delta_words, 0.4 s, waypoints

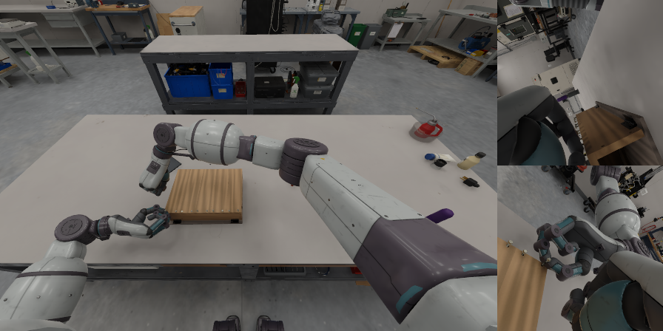R -379 583 368, -37 92 14, -39 -2 -92, 0, tips 47 80 126, 30 52 79, 8 50 81. L -323 613 284, 55 24 80, -82 -3 57, 0, tips 25 -50 133, 28 -67 135, 9 -55 85. Base. Head 0 50. Camera 713, 0 77 64, 100 0 0

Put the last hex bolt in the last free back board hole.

Rt500501500i500500501m500500500 L down 2 away 1t500500500i500500500m500500500 B500500500
